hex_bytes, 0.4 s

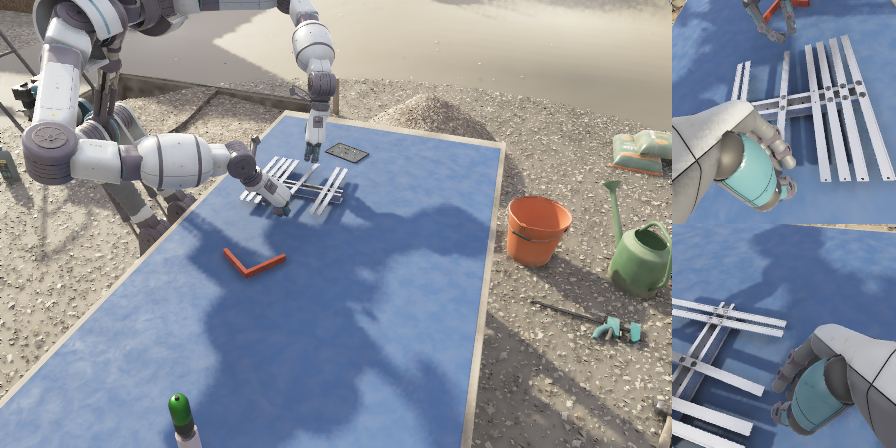R -183 904 1329, -18 83 53, 88 37 -28, 12, tips 21 42 153, 34 74 155, 9 74 155. L -78 892 1640, -13 94 31, -8 -32 94, 11, tips 22 -43 153, 34 -74 155, 9 -74 154. Base. Camera 968, 1 59 81, 100 -2 0

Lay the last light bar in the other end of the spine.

800800800800800800E418008008008008008008008008007B78B685C90EB0D365E4D800800800800800800800800800800800800
